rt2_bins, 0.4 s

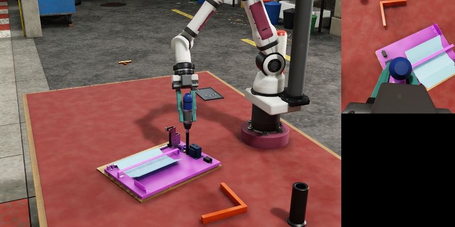R 319 43 911, 11 45 -88, 98 -22 0, 29. Camera 795 1218 1456, -31 -87 -38, -94 34 -2

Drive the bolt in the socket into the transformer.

0 128 128 125 128 128 128 254
